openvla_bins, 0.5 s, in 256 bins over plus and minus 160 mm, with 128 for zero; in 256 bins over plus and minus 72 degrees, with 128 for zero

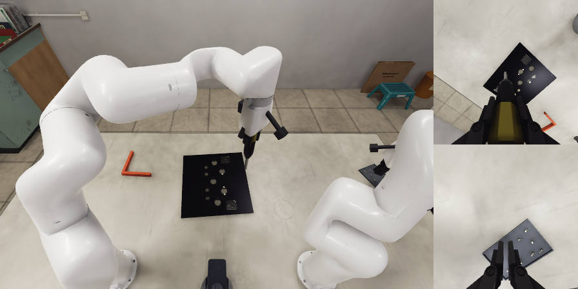R 682 103 865, -20 68 71, 33 -64 70, 7. L 114 -26 684, 0 66 75, -71 53 -47, 33. Camera 806, 0 -66 -75

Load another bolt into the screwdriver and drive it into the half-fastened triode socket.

180 132 138 135 126 117 24 128 128 128 128 128 128 0
